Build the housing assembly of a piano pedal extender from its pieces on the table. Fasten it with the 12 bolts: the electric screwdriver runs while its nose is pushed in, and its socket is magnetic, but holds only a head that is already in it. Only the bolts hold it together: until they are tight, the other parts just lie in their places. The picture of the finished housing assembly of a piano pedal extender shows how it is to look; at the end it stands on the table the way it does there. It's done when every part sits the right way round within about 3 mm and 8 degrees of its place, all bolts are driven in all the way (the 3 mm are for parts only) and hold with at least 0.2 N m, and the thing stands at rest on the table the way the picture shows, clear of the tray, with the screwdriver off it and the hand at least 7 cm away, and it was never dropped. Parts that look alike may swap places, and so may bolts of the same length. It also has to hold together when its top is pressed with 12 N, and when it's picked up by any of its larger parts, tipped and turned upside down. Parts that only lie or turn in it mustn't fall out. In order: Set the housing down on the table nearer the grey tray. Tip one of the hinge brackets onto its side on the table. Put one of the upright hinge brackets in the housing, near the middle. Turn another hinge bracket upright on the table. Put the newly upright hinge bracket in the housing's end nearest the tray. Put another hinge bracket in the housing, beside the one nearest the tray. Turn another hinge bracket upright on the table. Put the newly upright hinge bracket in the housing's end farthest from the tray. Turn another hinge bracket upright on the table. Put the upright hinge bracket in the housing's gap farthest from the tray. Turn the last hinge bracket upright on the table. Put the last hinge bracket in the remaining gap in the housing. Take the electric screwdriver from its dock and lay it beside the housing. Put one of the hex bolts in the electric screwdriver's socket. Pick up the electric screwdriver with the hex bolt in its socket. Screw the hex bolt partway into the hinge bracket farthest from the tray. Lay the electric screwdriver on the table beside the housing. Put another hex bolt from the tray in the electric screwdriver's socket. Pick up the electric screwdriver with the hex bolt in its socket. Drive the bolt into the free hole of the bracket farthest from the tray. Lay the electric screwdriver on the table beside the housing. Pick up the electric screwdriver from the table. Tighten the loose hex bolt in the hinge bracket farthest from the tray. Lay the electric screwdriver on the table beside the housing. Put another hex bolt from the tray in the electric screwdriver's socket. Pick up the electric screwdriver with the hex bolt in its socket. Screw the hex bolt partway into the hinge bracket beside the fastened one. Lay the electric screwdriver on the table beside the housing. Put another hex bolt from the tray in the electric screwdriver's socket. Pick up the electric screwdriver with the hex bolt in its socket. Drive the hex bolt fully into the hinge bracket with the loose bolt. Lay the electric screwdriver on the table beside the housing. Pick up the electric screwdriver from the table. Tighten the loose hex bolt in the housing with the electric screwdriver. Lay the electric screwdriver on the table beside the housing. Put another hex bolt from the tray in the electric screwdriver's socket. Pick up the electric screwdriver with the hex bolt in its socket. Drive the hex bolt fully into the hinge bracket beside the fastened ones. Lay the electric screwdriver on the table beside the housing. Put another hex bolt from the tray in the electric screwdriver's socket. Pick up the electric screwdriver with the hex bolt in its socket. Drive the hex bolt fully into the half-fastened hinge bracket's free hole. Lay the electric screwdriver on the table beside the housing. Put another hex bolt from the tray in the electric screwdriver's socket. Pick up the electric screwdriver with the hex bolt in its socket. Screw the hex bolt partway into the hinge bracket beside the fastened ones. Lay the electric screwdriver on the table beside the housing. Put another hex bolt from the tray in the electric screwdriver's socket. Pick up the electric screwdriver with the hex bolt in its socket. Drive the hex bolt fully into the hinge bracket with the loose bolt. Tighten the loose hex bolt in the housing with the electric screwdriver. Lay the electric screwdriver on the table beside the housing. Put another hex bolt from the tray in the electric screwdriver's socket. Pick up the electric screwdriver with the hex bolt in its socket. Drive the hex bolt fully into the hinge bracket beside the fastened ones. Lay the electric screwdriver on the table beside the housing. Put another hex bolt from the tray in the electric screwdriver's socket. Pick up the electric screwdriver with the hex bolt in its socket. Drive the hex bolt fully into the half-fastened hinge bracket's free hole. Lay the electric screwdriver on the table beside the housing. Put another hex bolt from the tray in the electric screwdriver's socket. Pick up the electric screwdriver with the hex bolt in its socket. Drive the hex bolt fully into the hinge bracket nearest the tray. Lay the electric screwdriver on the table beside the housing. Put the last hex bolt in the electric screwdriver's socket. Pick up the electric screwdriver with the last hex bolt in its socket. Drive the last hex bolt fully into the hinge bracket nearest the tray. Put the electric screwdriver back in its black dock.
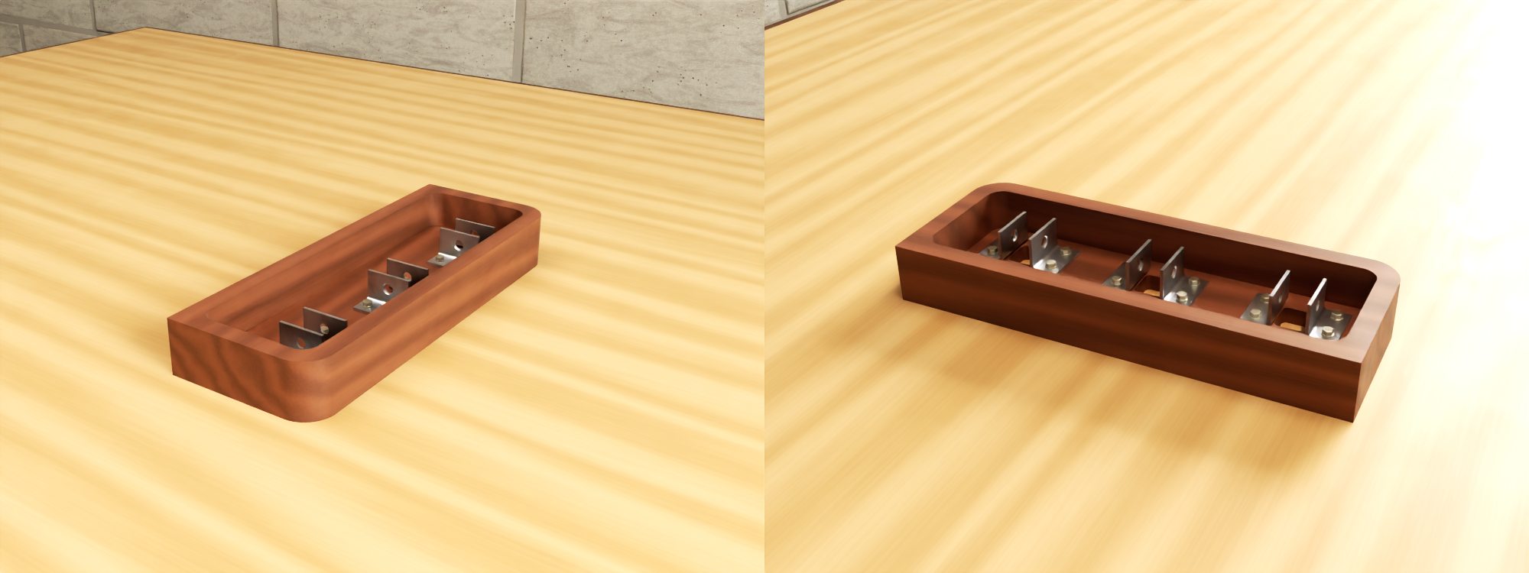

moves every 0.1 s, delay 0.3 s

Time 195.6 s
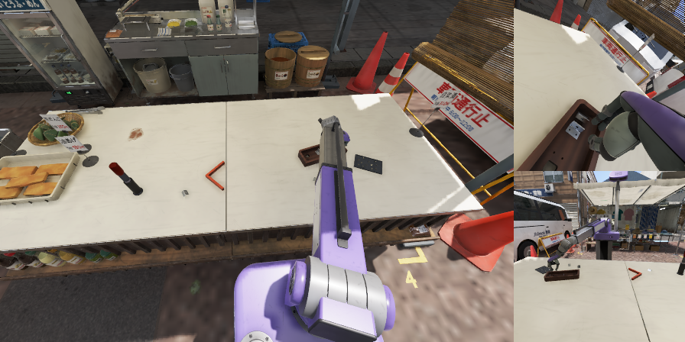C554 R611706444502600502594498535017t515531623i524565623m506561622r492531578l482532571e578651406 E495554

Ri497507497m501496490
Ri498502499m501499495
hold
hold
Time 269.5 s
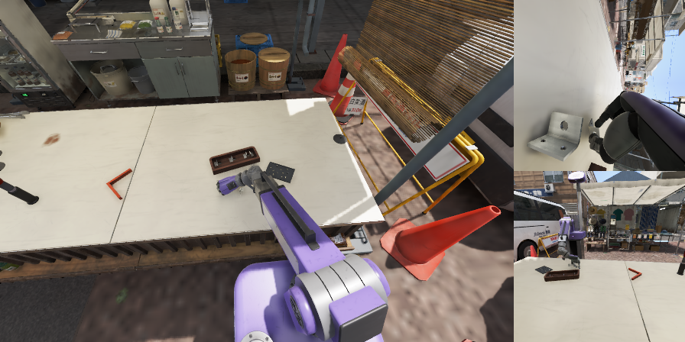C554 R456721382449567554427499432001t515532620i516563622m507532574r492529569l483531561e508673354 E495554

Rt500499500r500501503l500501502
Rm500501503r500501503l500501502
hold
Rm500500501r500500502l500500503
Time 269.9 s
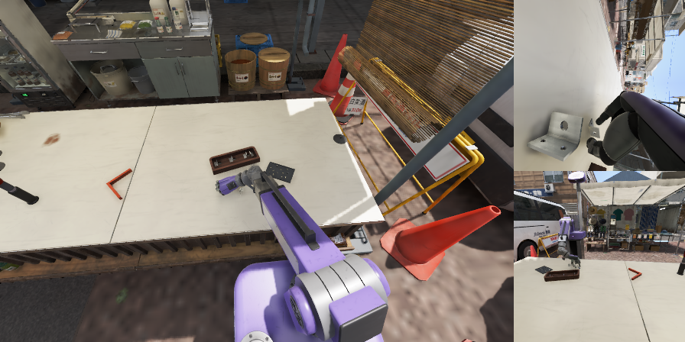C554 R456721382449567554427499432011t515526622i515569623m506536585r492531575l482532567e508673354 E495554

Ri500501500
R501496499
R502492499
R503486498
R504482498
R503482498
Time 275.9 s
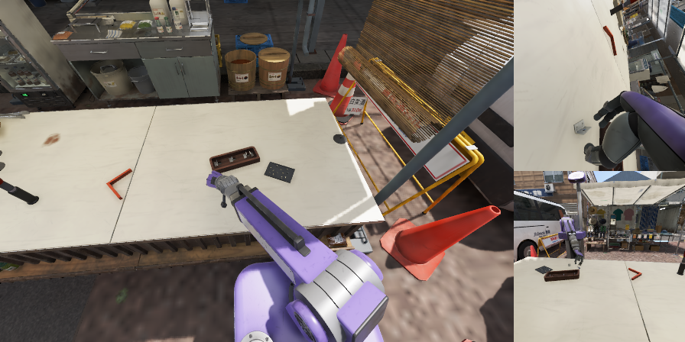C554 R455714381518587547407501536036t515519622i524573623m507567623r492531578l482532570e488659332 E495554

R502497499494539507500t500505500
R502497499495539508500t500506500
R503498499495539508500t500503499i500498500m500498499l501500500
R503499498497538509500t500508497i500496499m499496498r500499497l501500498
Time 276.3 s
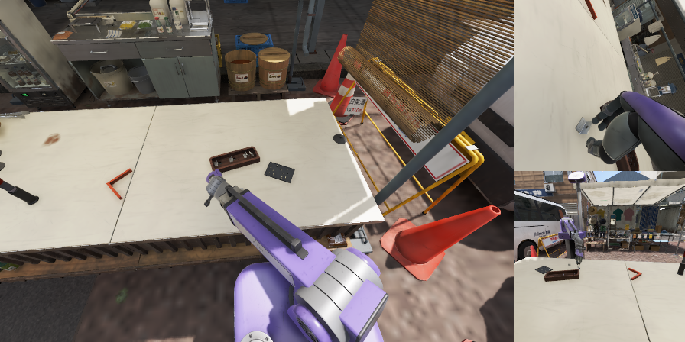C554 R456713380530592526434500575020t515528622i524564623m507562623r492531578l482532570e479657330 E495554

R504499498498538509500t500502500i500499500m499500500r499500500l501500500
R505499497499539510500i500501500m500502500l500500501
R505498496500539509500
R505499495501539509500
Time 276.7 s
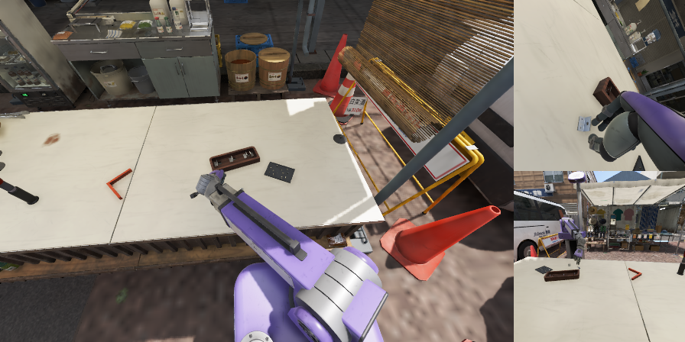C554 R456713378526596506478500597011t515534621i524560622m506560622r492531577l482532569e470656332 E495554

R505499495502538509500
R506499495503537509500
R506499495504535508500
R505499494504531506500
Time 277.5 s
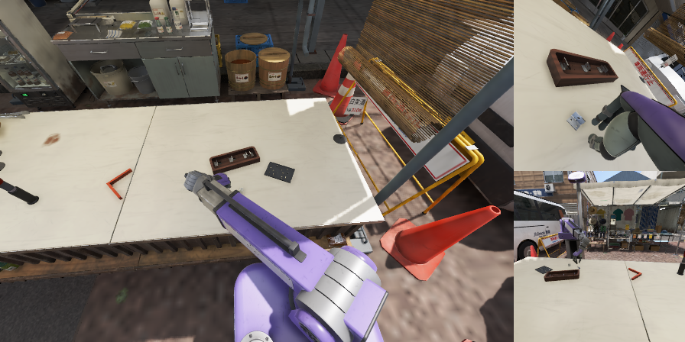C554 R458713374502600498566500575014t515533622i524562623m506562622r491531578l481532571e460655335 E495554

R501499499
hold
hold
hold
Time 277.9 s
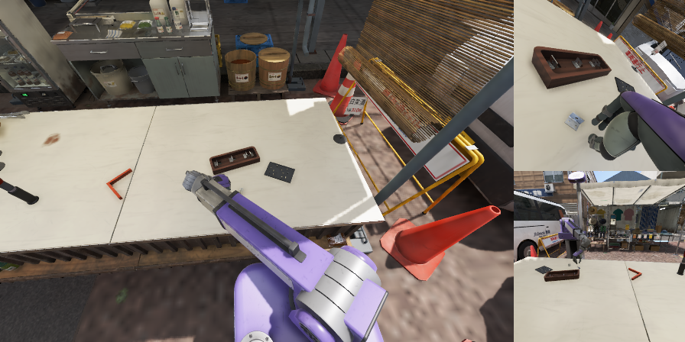C554 R459714374501600499574500567014t515533622i524562623m506562622r491531578l481532571e458656336 E495554

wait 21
R500499502
R497500510500499501500
R493500519500498501500
R490501524501497501500
R490502523
R495507514
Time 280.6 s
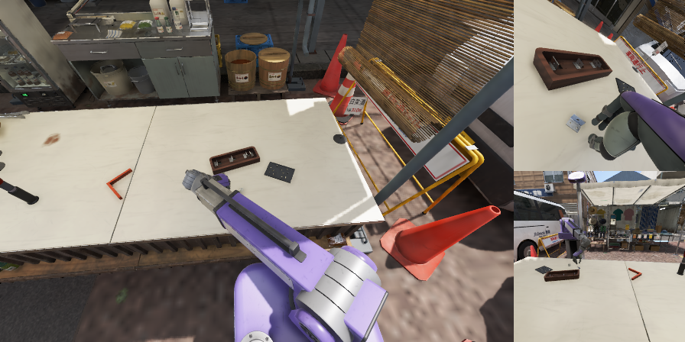C554 R458714376500600499574501568014t515533622i524562623m506562622r491531578l481532571e457656337 E495554

R499512506
R501514500
R501513499t500503500i500497500m500499501
Rt500502500i500499500m500501501
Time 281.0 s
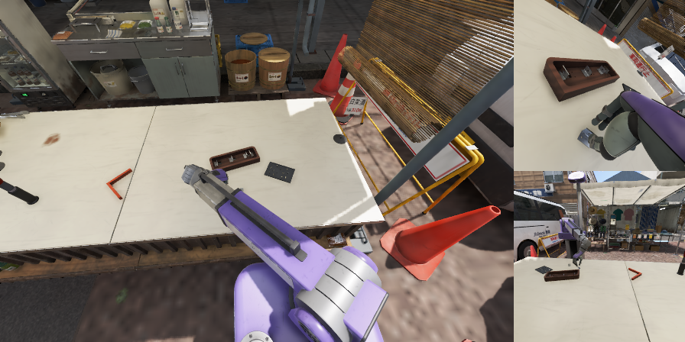C554 R455716383500600499572501569014t515533622i524562623m506562622r491531578l481532571e454658344 E495554

R501503500t500506498i500497499m500498499r500500498l501500499
R501499500t501511496i499495499m500495498r501499496l502499497
Rt501509497l502499496
Rt501508497i499496499m500496499r500499496l502499496
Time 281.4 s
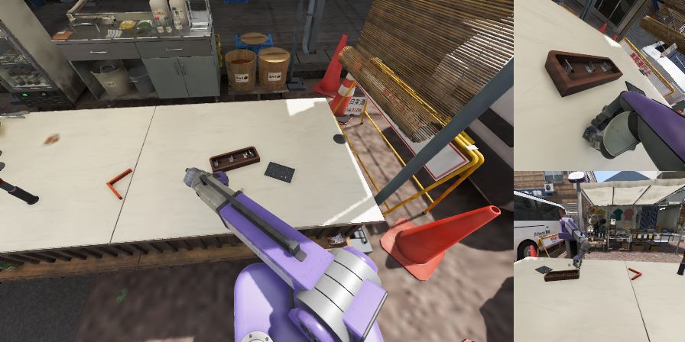C554 R455721383500600500572500569011t515535622i524560622m506562623r491531578l481532571e454662344 E495554

Rt500505498i500497499r500499496l502499496
Rr500499496l501499496
Rt500505498i500496499m499497499r500499496l501499496
Rr500499496l501500496
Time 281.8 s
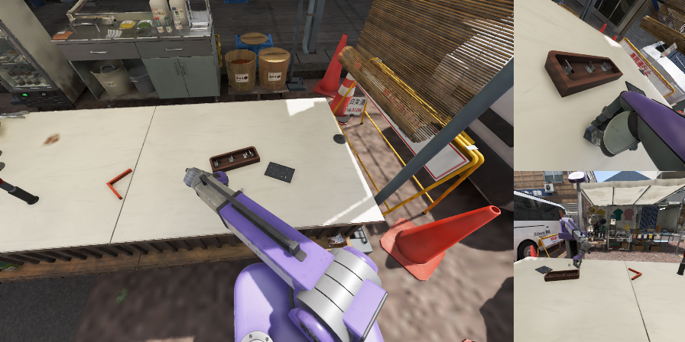C554 R455721383500600500572500569000t516543620i523557622m506558621r492530574l483531566e454662345 E495554

Rr500499496
Rt501506498i499496499m500497499r500499496l501500498
Rm500496499r500499496l500500498
Rt501507498r500500496
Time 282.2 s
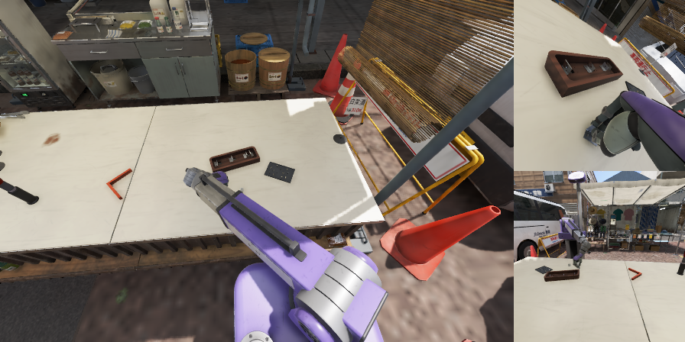C554 R455721383500600500572500569000t516543619i524556621m506558621r492529570l484530561e454662345 E495554

Ri499496499r500500496l500501499
Rl500501499
Rt501508497r500500497
hold
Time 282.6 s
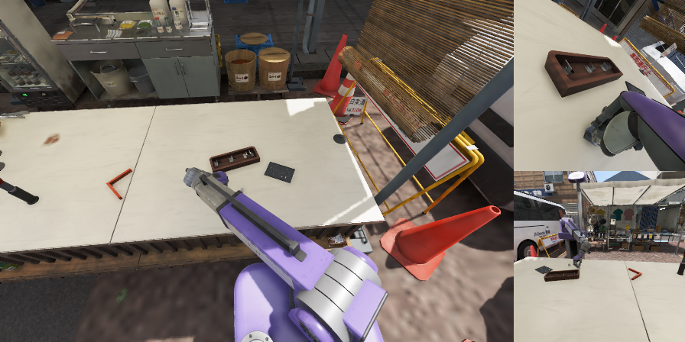C554 R455721383500600500572500569000t516543620i523556621m506557622r492528566l483530558e454662345 E495554

hold
R500498500t501506498
R500495500t500505498i500497499m500497499
R500491499t500504498m500498499
R501487498i500498499r500501499
R501485498l501500502
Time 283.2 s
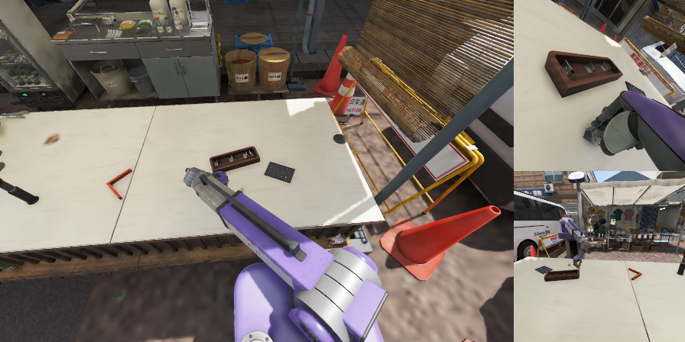C554 R454720383500600500572500569000t516543620i523556621m506557622r492528564l483531557e454662345 E495554

R501484499t500504499
R500486500t500503499r499501500
Rl501500502
R501497499r499500500l500500503
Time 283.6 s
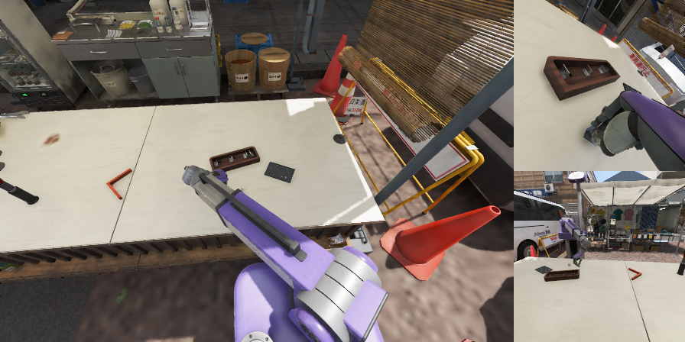C554 R454716383500600500572500569000t516543620i523556621m506557622r492529564l483531557e454659344 E495554

hold
Rr499500500
Rt501504499
Ri500499500
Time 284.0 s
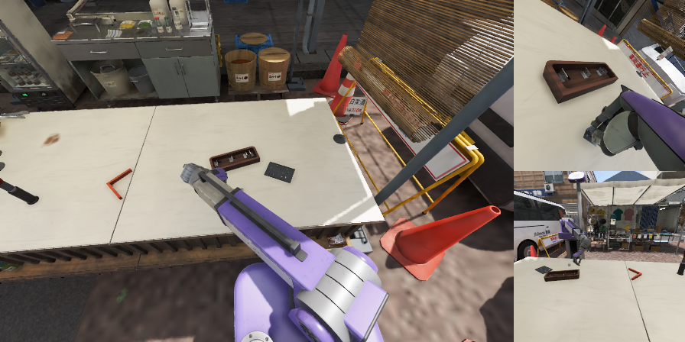C554 R454713383500600500572500569000t515542620i523556621m506557622r492529566l483531559e454656344 E495554

Rr500500499
Ri500498500
hold
hold
Rr500500499
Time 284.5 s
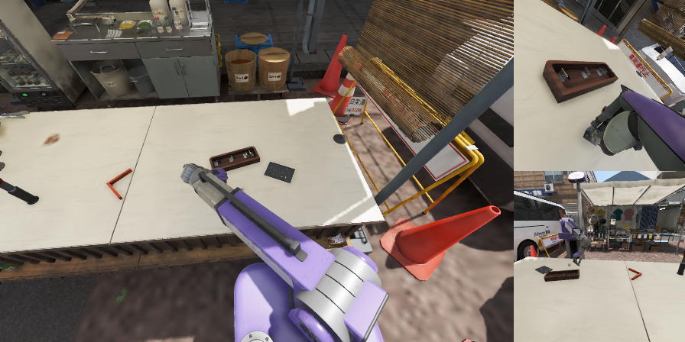C554 R454713383500600500572500569000t516543621i524556622m506557622r491529567l482531559e454656344 E495554

R501495502500494500500
R501489505500487500500t500504498
R501484510500478500500
R501484514500471499500
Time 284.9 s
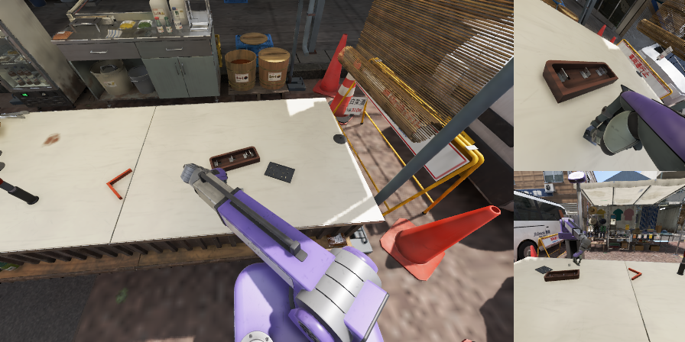C554 R454713383500600500572500570000t516543621i524556622m506557622r492529567l482531559e454656344 E495554

R500486518501465499500
R500489520501462500500
R500492520501461500500
R501493519502461500500
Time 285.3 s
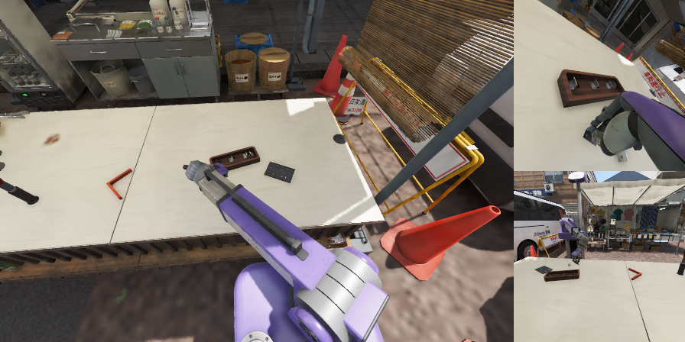C554 R454708387501600499548501588000t516543620i524556621m506557622r492529567l482531559e460652343 E495554

R501495518502461500500
R501496518501461501500
R501497518501461501500
R501497518501461501500t501505498
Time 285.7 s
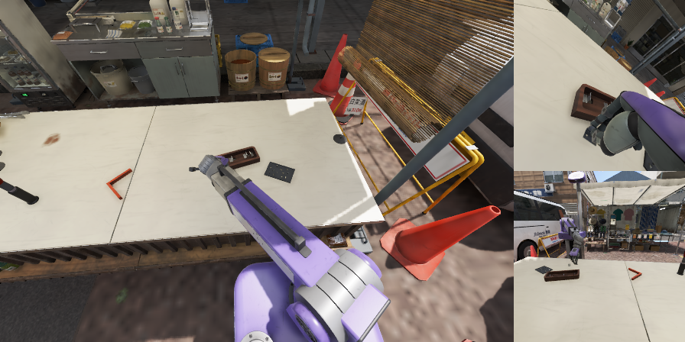C554 R454705395501600500499500600000t516543620i524556621m506557622r492529567l482531559e471649347 E495554

R501497518502461502500
R500497518502461502500
R499498518501461502500i499497499
R499499518501461502500
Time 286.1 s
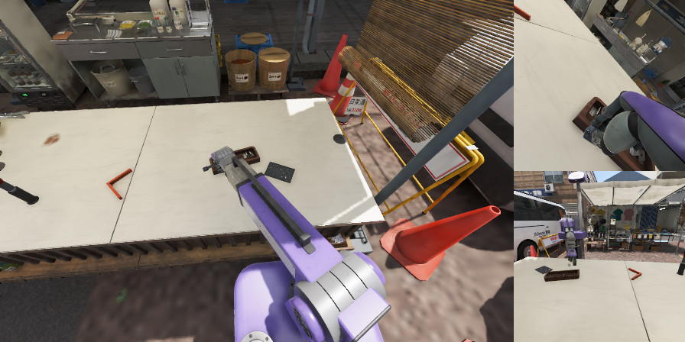C554 R454705402501600502450499587000t516543620i524556621m506557622r492529567l482531559e482649356 E495554

R499500519501461502500
R501500520501461502500m500498500
R501502522500461502500
R500503523500461502500
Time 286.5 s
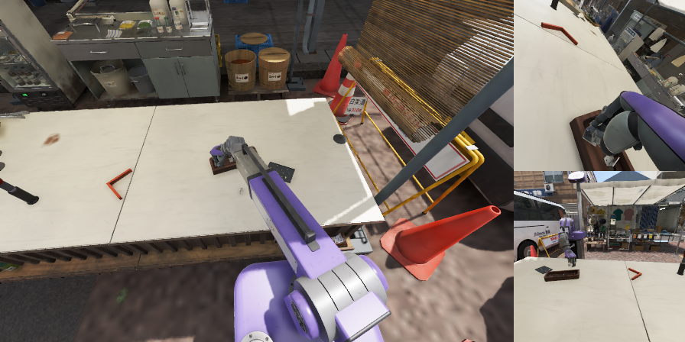C554 R453704408497600503414496551000t516543620i524556621m506557622r492529567l482531559e489649371 E495554

R499505523499463501500m500498499
R498506521499467501500
R499508517499475501500
R500510512500483501500
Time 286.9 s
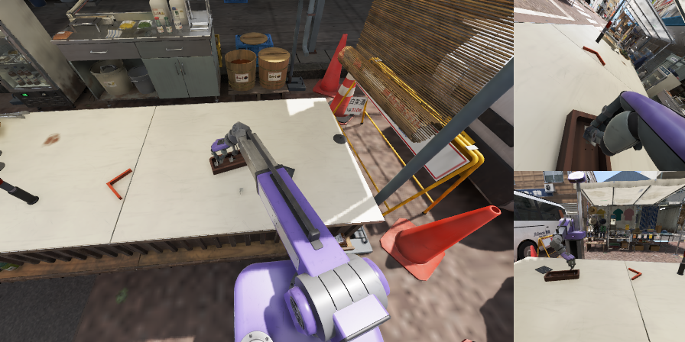C554 R453705417494600503400494503000t516543620i524556621m506557623r492529567l482531559e492651392 E495554

R501509506500491501500
R501504502
hold
hold
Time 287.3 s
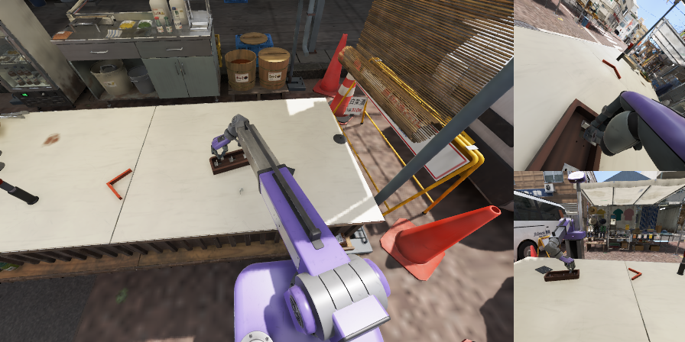C554 R452709423492600501404493473000t516543620i524556621m506557622r492529567l482531559e490655409 E495554

hold
Ri500498499
hold
hold
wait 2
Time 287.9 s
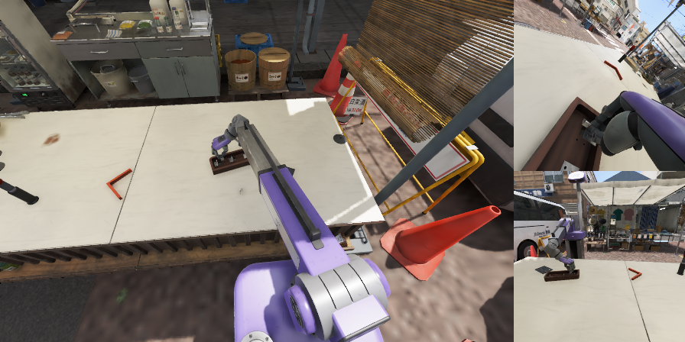C554 R452710423492600500404492472000t516543620i524556621m506557622r492529567l482531559e490656411 E495554

hold
Ri499497500
hold
Rt501504499
hold
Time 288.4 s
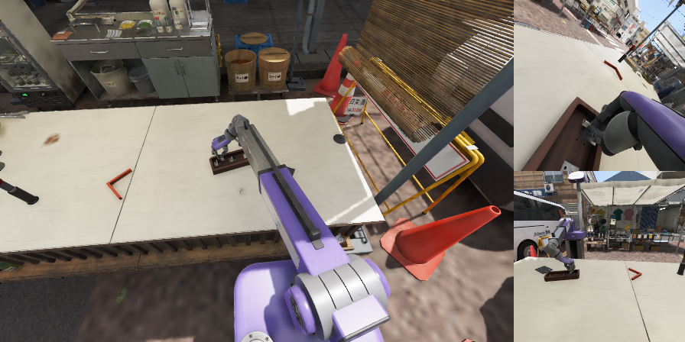C554 R452710423492600500404492472000t516543620i524556621m506557622r492529567l482531559e490656411 E495554

hold
hold
Rt501505498
hold
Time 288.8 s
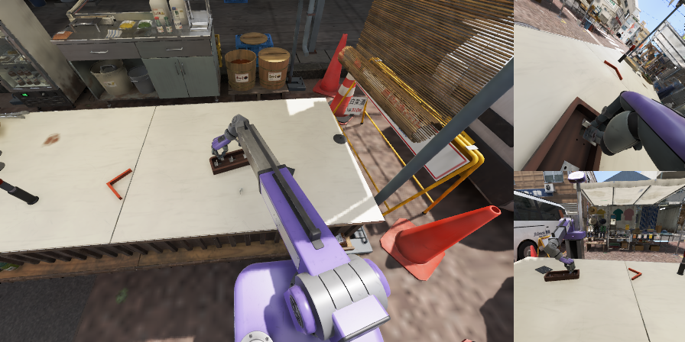C554 R452710423492600500404492472000t516543621i524556621m506557622r492529567l482531559e490656411 E495554

hold
R501502499501499500500
R501506497502498501500
R501510497502498501500
R502512497
R502512499
R501510499
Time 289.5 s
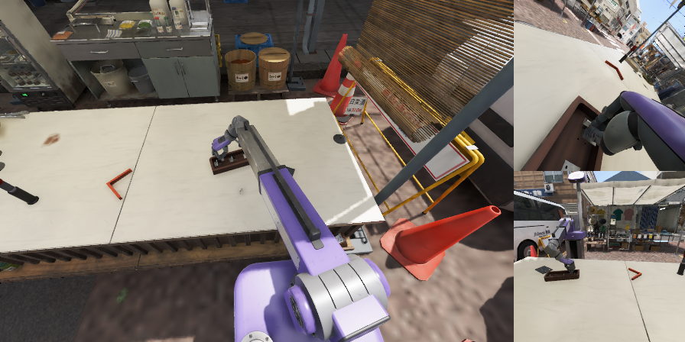C554 R452712423491600501405492470000t516543621i524556621m506557622r492529567l482531559e490657411 E495554

R501507500
R501504499
hold
hold
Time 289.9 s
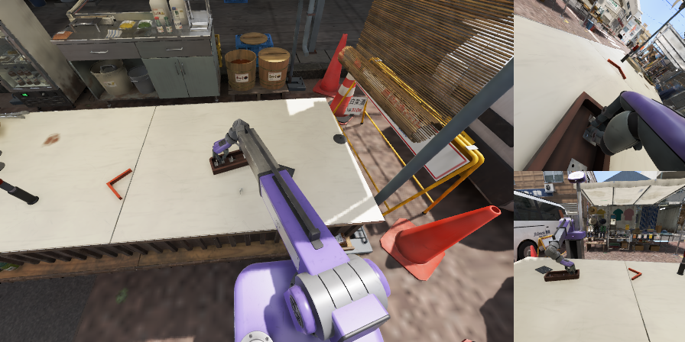C554 R452716423491600502405492470000t516543621i524556621m506557622r492529567l482531559e490662410 E495554

Rt500505498
hold
hold
hold
hold
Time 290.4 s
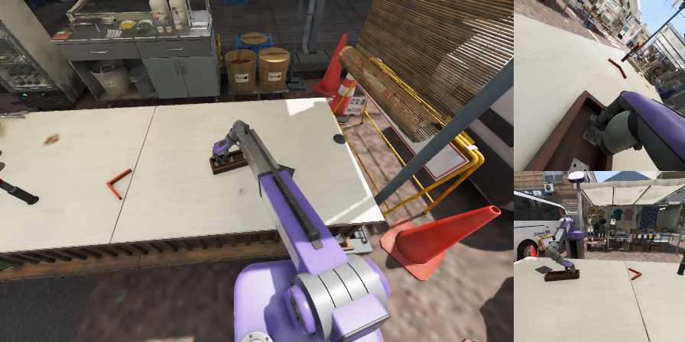C554 R452717423491600502405492470000t516543621i524556621m506557622r492529567l482531559e490663410 E495554

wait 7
Rt501505498
hold
Rm500497499
hold
hold
Rm500498499
Rt500503499
R501499499
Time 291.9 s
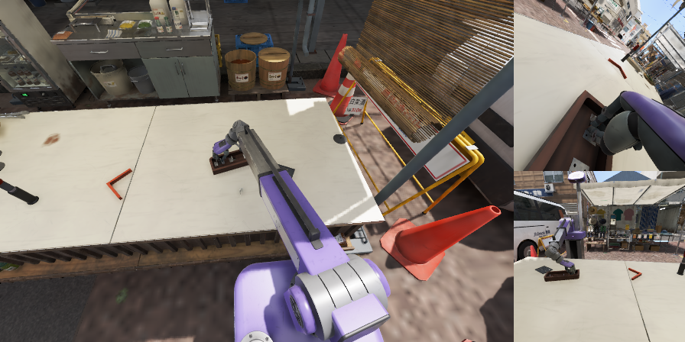C554 R452717423491600502405492470000t516543621i524556621m506557622r492529567l482531559e490663410 E495554

R500499499500500499500
R500500499
R501500499
hold
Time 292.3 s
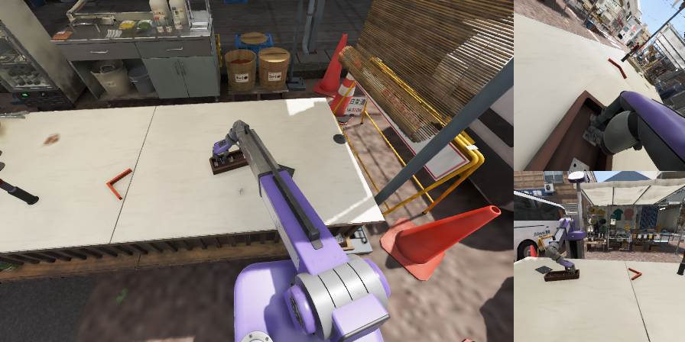C554 R452717423491600502405492470000t516543621i524556621m506557622r492529567l482531559e490663410 E495554

Rt500502499i500498499r500500501l501500502
Rt500498500i500501500m500501500l500500501
Rt500497501i500503501m500502501
Rt500496501r500500501
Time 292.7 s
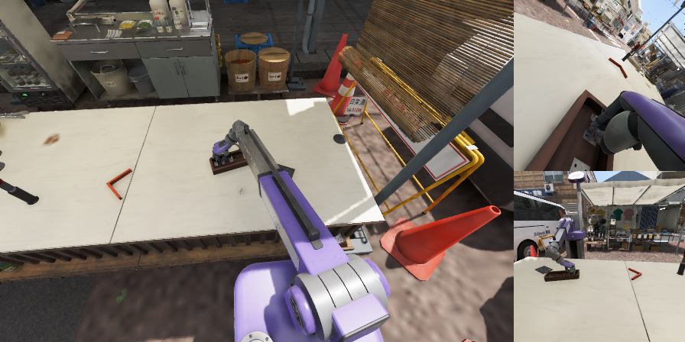C554 R452718423492600502405493470000t516544620i523554621m506556622r492529566l483531560e489663410 E495554

Rt500495501i500504501m500503501r500501505l500501505
Rt499495501r500501508l499501507
Rm500501500r500501508l499501507
Rl500501505
Rt500499500r499501503l500501503
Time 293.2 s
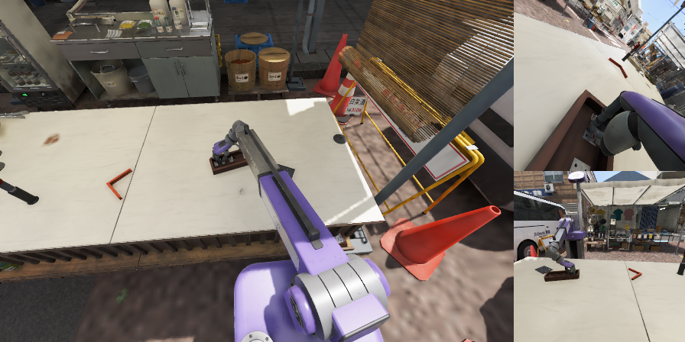C554 R452718423492600502405493470002t516540621i523557622m506558623r492529569l483531562e489663410 E495554

Rl500501502
hold
hold
hold
hold
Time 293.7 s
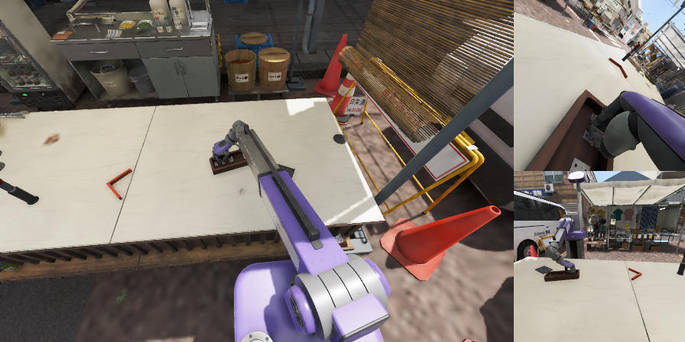C554 R452718423492600502405493470007t515537622i523559622m506559623r491531578l482532570e489663410 E495554

hold
R501498499
R501496499
R501492499
R501488500t500499500i500501500m500501500
R500484502t500496500i500503500m500503500
R500480506
R501480512i500502500
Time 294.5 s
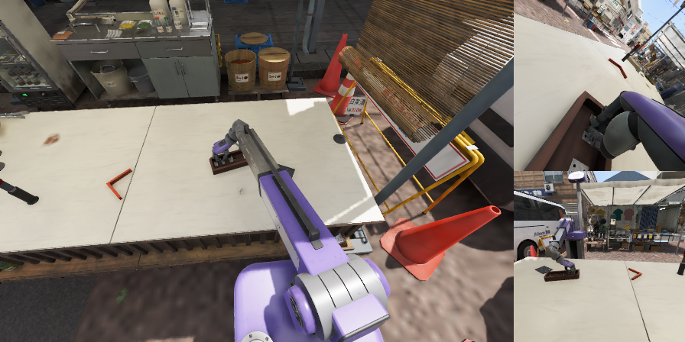C554 R452716422492600502405493470007t515537622i523559622m506559623r491531578l482532570e489662410 E495554

R501482518
R501488517
hold
R502497502
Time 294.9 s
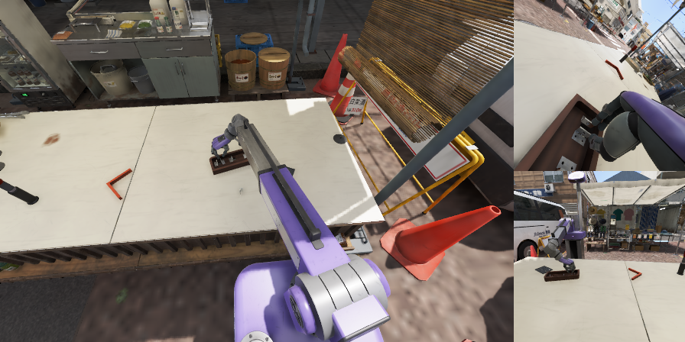C554 R452710426492600502405493470014t515533622i523562622m506562623r491531578l482532570e489657412 E495554

hold
hold
hold
hold
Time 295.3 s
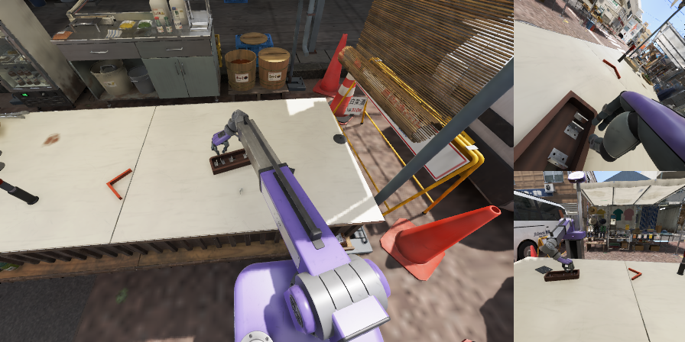C554 R452708429492600502405493470014t515533622i523562622m506562623r491531578l482532570e489654416 E495554

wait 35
Rt500499501i500502501
Rt500490503i500513502m499495497
Rt500475503i498527500m499485487
Rt500467501i495535497m499479474
Rt501469498i496529495m500482471
Rt500478497m500490481
Ri496507498m501495488
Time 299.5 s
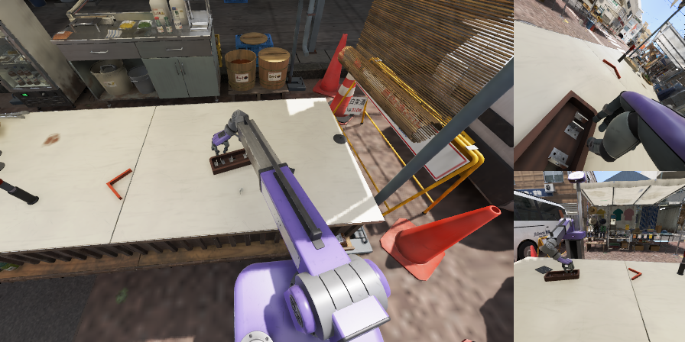C554 R452708429492600502405493470026t515524624i523574624m506556619r491531578l482532570e489654416 E495554

Rm501498494
hold
hold
hold
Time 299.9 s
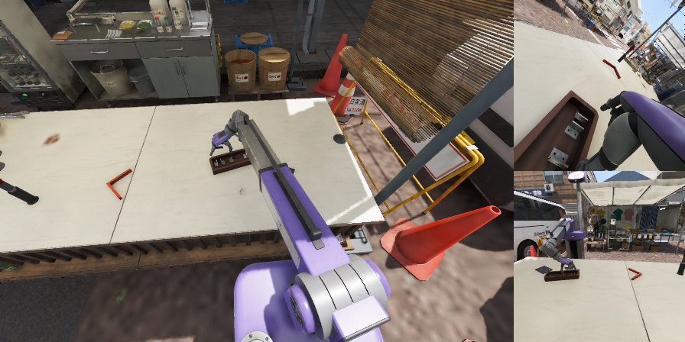C554 R452708429492600502405493470063t515492622i519602619m506538591r491531578l482532570e489654416 E495554

R500498501499502500500t500502500i499499500
R496495508498507500500t500505500i499496501
R494492514497515499500t500509500i499493502
R497489507496523499500t500510500i500491503
R504488493495530499500t500511500
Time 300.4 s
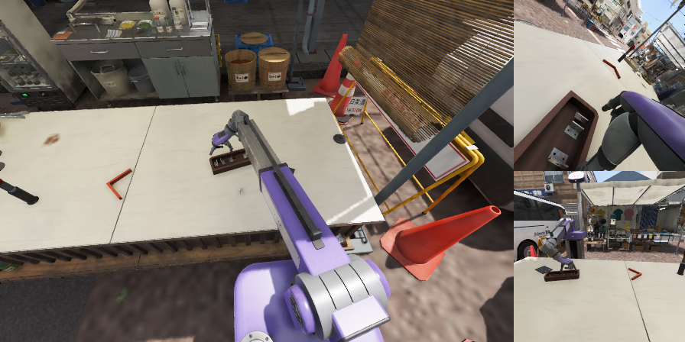C554 R452708429492600501405493470064t515491622i516603619m506537587r491531578l482532570e489654417 E495554

R511491479494534500500t500511500i500493502
R514495474493536500500t500511500i500492501
R515499473493537501500t500509500i500490501
R514498473493537502500t500507500i500489501
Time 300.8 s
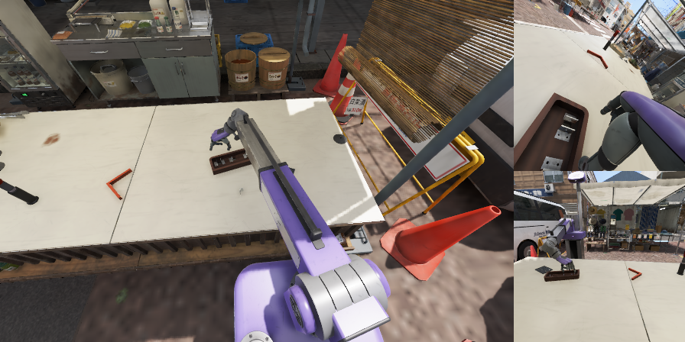C554 R451705432494600498400494496049t515501622i515594621m506537587r491531578l482532570e490652413 E495554

R514498474494537503500t500505500i500490501
R513499474494537504500t500504500i500490500
R513501475495537504500t500504500i500490500
R513501476495536505500t500505500i500494500
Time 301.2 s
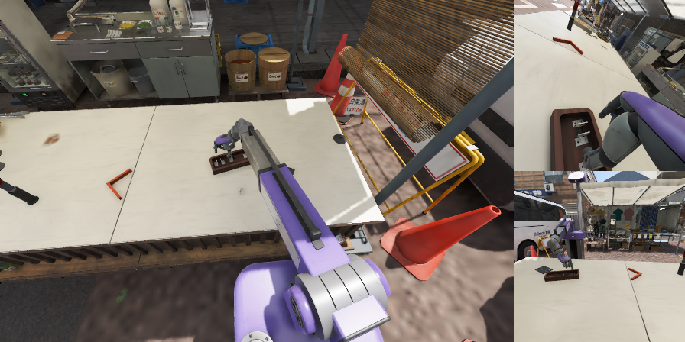C554 R456704422490599491410495544032t515513622i515583623m506537587r491531578l482532570e495651394 E495554

R513501476496537506500t500507500i500493500
R512501475496537506500t500507500i500493500
R511502475497537506500t500508500i500493499
R512502476498537506500t500509499i500494499
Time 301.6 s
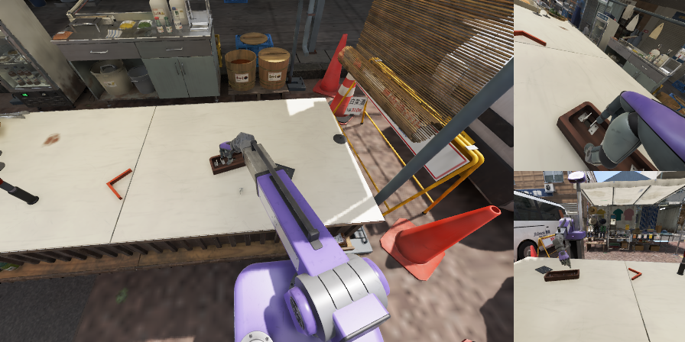C554 R460704413481598490441496581021t515518622i515572623m506537587r491531578l482532570e498651374 E495554

R512502476499537507500t500505500
R512503475499537507500t500505500i500500501
R512503475500538507500t500504500
R513504474501538506500t500503500
